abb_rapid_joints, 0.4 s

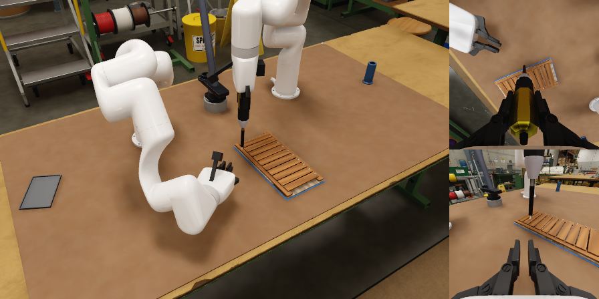R joints -22 49 15 93 35 105 -148, 462 -226 103, -63 75 -18, 77 64 0, 13. L joints 28 20 31 84 -10 79 -53, 397 -121 289, 0 0 -100, -92 39 0, 33. Camera 1214 -668 900, -67 39 -64, 51 86 -1
T_ROB_R: MoveAbsJ [-21.9,48.6,14.9,92.9,35.5,105.4,-147.9], vmax, fine, tool0;
T_ROB_R: g_MoveTo 12.6;
T_ROB_L: MoveAbsJ [28.5,19.7,30.8,84.4,-10.3,79.1,-53.0], vmax, fine, tool0;
T_ROB_L: g_MoveTo 33.2;

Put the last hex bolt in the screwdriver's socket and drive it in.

T_ROB_R: MoveAbsJ [-27.1,46.9,11.5,87.8,31.4,115.3,-149.6], vmax, fine, tool0;
T_ROB_R: g_MoveTo 59.6;
T_ROB_L: MoveAbsJ [20.8,-0.7,30.6,109.3,0.1,72.3,-64.4], vmax, fine, tool0;
T_ROB_L: g_MoveTo 0.0;
